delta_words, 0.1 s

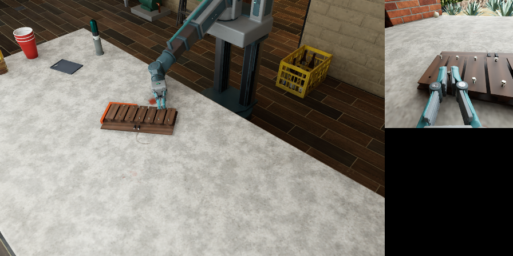R -141 894 1117, 16 15 -98, -99 8 -15, 6. Base. Camera 936, 0 68 73, 100 0 0

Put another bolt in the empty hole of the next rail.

R down 3 close 6
